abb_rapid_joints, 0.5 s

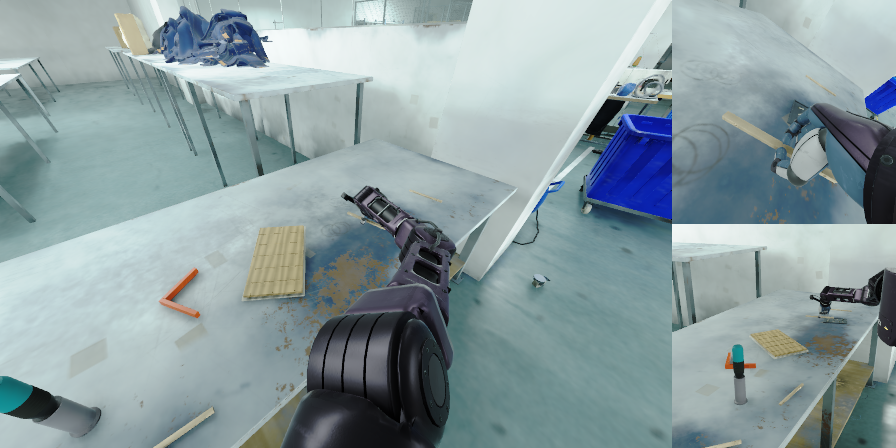R joints -35 63 45 62 35 -61 79, 198 -759 68, 21 -8 -98, -33 -94 0, 1, tips 15 29 90, 15 47 92, 6 38 53, -8 36 47, -18 35 43. Torso joints 634. Base. Head -70 39. Camera 77 -86 607, 26 -73 -63, -94 -33 0
MoveAbsJ [-35.2,63.0,44.6,62.1,35.1,-61.0,79.0], vmax, fine, tool0;
g_MoveTo 0.9;
Set_thumb [14.8,28.9,90.1];
Set_index [15.4,47.0,91.8];
Set_middle [5.6,37.8,52.8];
Set_ring [-8.5,36.3,47.0];
Set_little [-18.2,35.0,42.7];
Set_torso [634.4];
Set_base [0.0,0.0,0.0];
Set_head [-70.5,39.1];

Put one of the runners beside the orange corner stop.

MoveAbsJ [-35.3,63.0,44.8,62.5,35.0,-61.3,79.2], vmax, fine, tool0;
g_MoveTo 0.0;
Set_thumb [16.6,42.8,82.5];
Set_index [18.1,33.8,82.7];
Set_middle [5.6,37.8,52.7];
Set_ring [-8.6,36.2,46.7];
Set_little [-17.6,34.2,43.3];
Set_base [45.1,69.8,2.8];
Set_head [-70.4,39.1];
